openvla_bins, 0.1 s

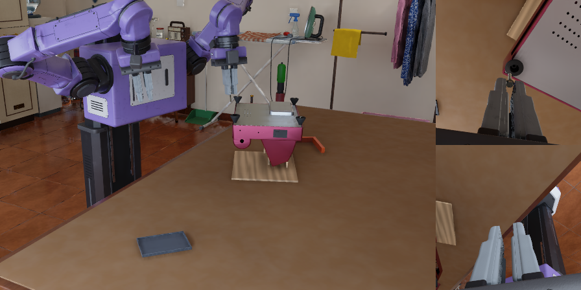R -182 -126 1195, 5 81 59, -95 22 -21, 14. L 38 -160 1402, 7 97 22, 96 -13 25, 8. Base. Camera 587, 1 -94 -33

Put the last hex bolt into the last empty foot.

128 128 128 128 128 128 37 131 130 128 129 107 124 0 128 128 128
